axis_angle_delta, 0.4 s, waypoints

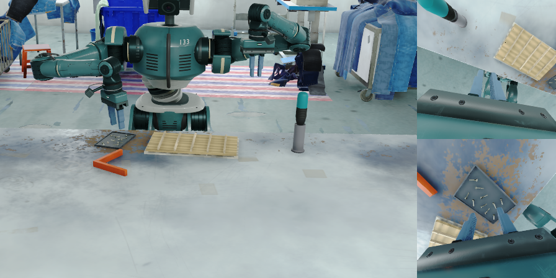R 397 -172 66, -5 9 -99, -80 -60 -2, 47. L 378 316 257, 0 0 -100, 15 -99 0, 16. Base. Camera 2244 73 705, -94 4 -35, 3 100 3

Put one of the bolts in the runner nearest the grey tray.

right position: -0.1 0.3 1.1; rotation: 0.10 0.14 -0.98 13.3; gripper: 1.1
